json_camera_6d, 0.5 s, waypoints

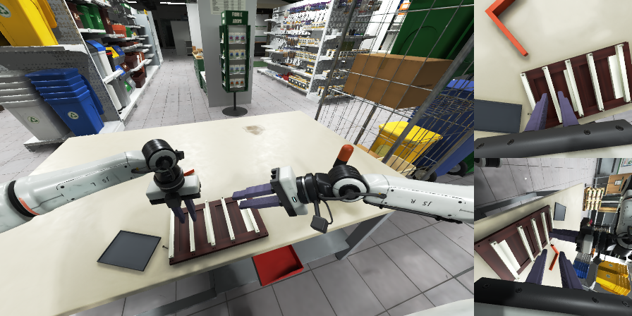R 10 121 454, -84 27 47, -49 -76 -44, 30. L -159 194 520, 5 77 63, 99 -13 7, 26. Base. Head -16 38. Camera 531, 0 -79 -61
{"right": {"position": [0.010, 0.121, 0.454], "rotation": [-0.239, 0.598, -0.765, -0.486, -0.756, -0.439], "gripper": 0.030}, "left": {"position": [-0.159, 0.194, 0.520], "rotation": [-0.139, -0.621, 0.771, 0.989, -0.130, 0.074], "gripper": 0.026}, "base": [0.000, 0.000, 0.000], "head": [-0.278, 0.662]}

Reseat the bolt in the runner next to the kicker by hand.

{"right": {"position": [-0.014, 0.130, 0.465], "rotation": [-0.287, 0.444, -0.849, -0.474, -0.836, -0.277], "gripper": 0.009}, "left": {"position": [-0.169, 0.183, 0.530], "rotation": [0.205, -0.680, 0.704, 0.960, 0.000, -0.280], "gripper": 0.012}, "base": [0.000, 0.000, 0.000], "head": [-0.276, 0.662]}
